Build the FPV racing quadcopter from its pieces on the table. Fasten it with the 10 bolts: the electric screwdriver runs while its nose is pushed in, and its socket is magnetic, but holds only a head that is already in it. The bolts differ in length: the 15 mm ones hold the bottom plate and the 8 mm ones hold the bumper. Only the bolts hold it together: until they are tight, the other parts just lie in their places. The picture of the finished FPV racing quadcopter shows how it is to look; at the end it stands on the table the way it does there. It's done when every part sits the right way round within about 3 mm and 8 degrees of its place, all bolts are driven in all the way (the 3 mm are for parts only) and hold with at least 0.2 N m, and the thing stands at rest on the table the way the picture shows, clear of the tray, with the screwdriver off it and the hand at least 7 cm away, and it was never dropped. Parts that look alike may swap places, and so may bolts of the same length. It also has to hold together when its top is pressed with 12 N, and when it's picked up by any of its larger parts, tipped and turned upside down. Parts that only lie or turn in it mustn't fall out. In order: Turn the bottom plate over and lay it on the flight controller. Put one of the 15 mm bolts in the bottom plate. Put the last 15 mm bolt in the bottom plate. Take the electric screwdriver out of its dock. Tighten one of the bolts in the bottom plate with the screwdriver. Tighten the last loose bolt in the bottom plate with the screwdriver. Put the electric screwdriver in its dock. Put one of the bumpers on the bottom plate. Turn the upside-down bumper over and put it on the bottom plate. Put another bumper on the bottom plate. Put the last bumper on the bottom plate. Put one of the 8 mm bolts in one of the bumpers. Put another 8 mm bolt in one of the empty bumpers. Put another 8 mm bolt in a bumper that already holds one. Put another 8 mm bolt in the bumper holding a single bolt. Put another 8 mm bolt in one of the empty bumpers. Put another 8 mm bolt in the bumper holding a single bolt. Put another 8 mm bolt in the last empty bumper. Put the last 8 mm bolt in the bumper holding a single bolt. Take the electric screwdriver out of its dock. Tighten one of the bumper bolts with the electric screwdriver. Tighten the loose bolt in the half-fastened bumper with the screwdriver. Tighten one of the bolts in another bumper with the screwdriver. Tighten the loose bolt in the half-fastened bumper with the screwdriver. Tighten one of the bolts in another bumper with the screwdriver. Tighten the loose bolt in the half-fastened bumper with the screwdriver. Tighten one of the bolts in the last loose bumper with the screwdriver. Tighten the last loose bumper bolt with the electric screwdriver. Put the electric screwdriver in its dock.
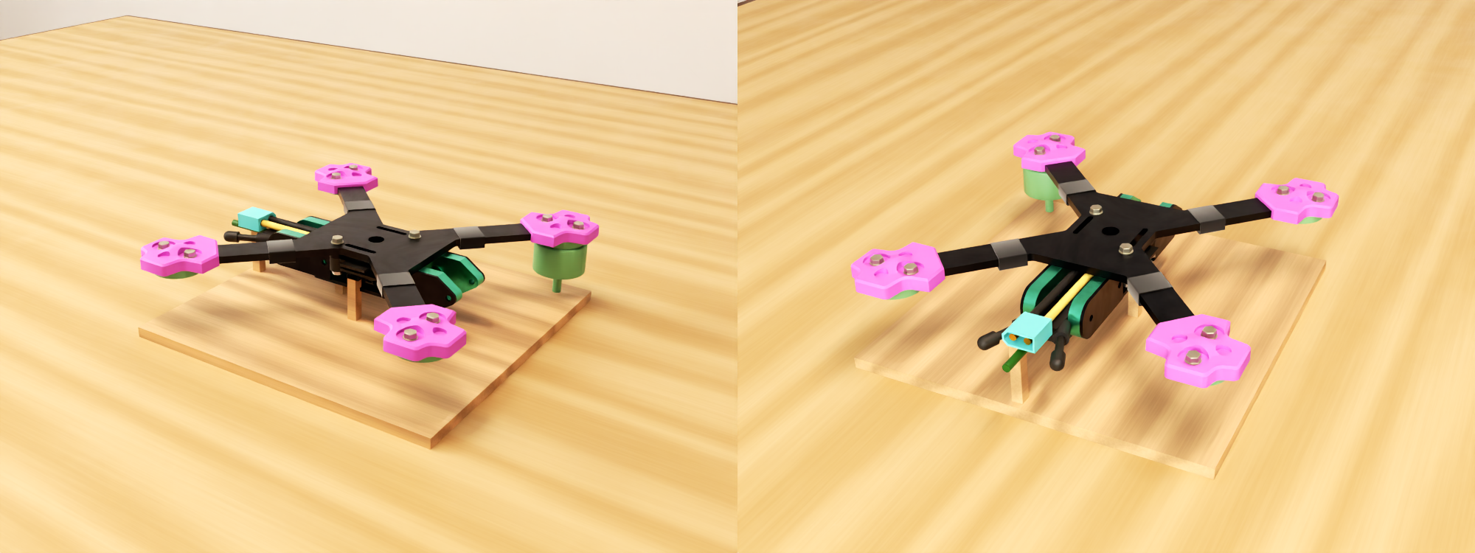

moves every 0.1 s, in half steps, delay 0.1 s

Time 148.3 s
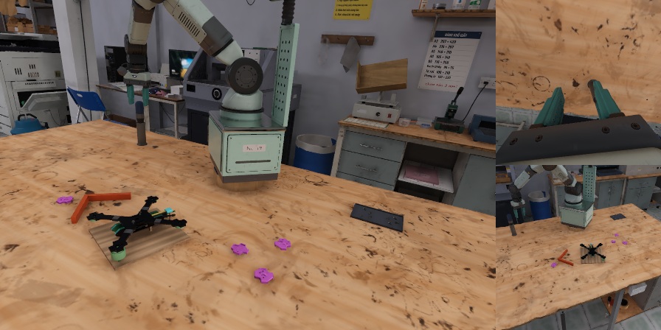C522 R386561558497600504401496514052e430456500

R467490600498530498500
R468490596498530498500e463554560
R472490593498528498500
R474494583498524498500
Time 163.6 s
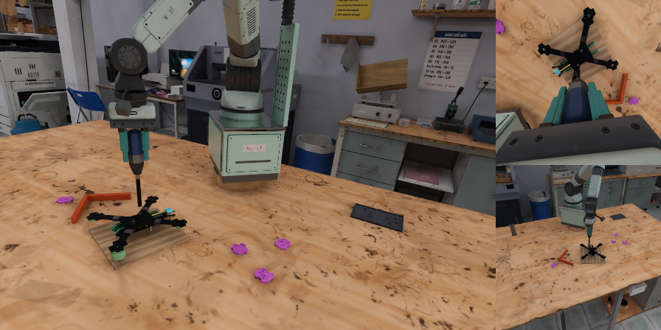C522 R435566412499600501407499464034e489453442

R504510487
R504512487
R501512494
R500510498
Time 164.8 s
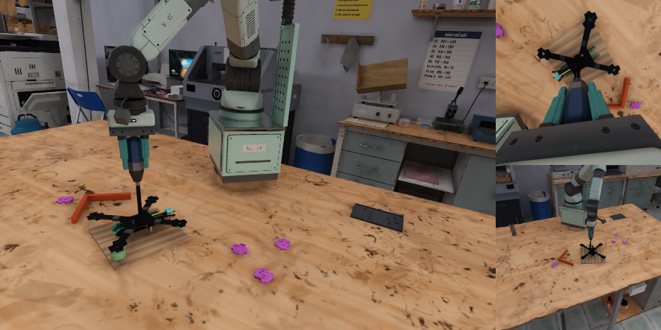C522 R436570410500600501407500464034e488456440

hold
hold
hold
hold
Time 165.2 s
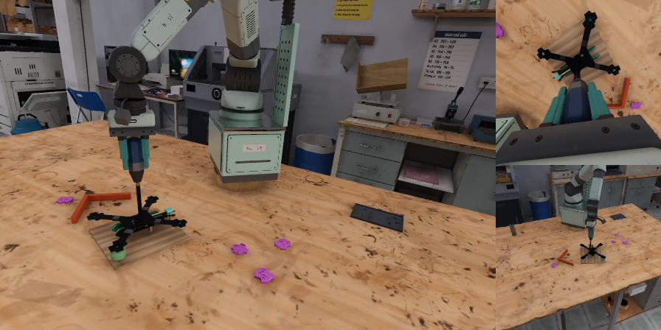C522 R436570410500600501407500464034e488456440

hold
hold
hold
hold
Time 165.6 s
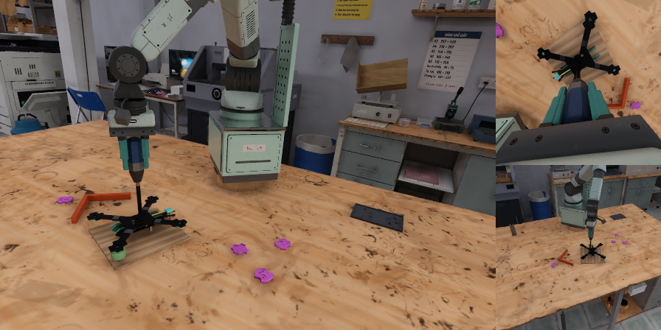C522 R436570410500600501407500464034e488456440

R500504500
hold
hold
hold
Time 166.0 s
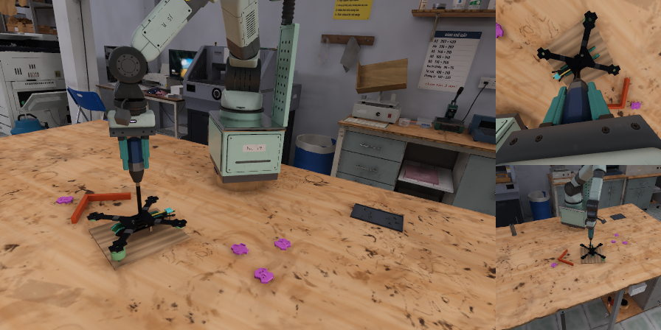C522 R436570410500600501407500464034e488456440

hold
R500506502
hold
hold
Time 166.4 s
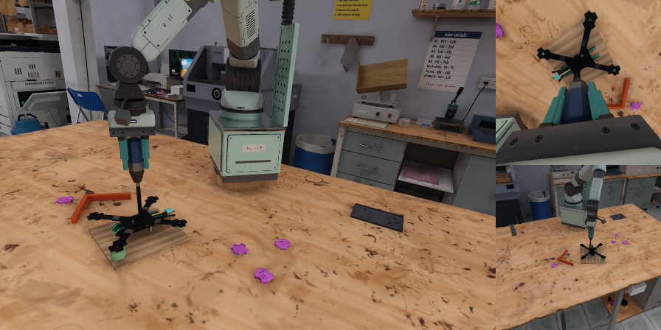C522 R436570410500600500407500464034e488456440

R502506502
hold
R500506500
hold
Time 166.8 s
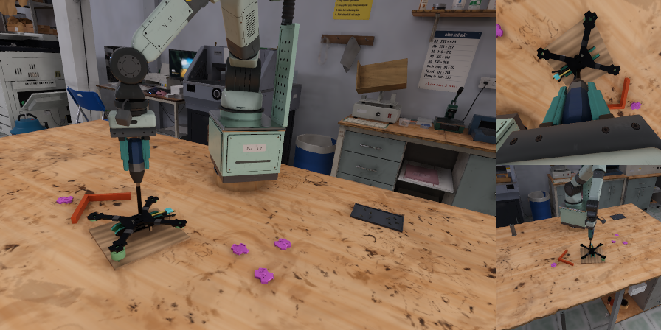C522 R436570410499600500407500464034e488456440

hold
R500506502
hold
hold
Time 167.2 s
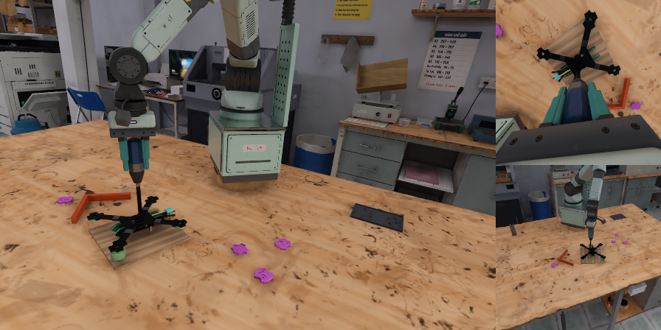C522 R436571410500600501407500464034e488456440

R500506500
hold
hold
hold
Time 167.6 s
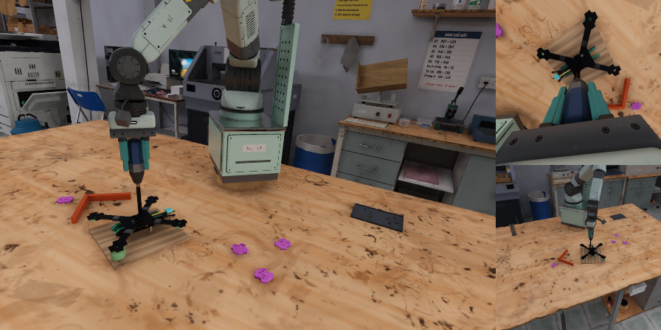C522 R436571410500600501407500464034e488456439

hold
hold
R500506500
hold
